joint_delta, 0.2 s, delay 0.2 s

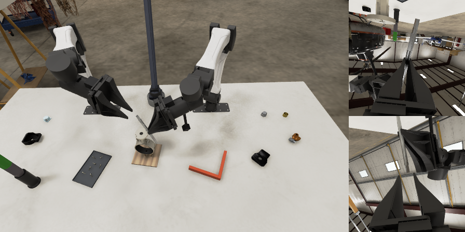R joints 24 -8 99 21 46 -8, 376 -33 312, 32 91 -26, -93 36 11, 26. L joints 25 -9 118 3 46 -21, 384 31 227, 32 -91 -27, 95 30 8, 8. Camera 752 130 717, -66 -3 -75, -1 100 -3

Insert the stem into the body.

R525534486479507503500 L500500500500500500492
